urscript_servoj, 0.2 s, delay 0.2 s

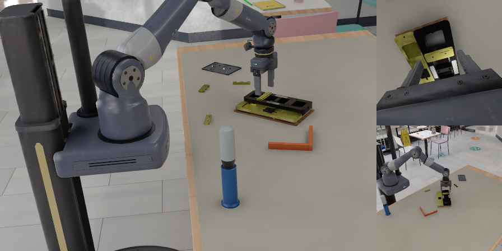R joints -39 65 54 0 60 -100, 523 376 71, 0 -1 -100, 65 76 0, 78. Torso joints 513. Base. Camera 227 -1271 763, 1 90 -44, 100 -5 -8
servoj([-0.6817, 1.1384, 0.9500, -0.0009, 1.0541, -1.7534])
rq_move(73)
set_torso([0.513])
set_base([0.000, 0.000, 0.0000])

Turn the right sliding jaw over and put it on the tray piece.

set_base([0.000, 0.025, 0.0000])
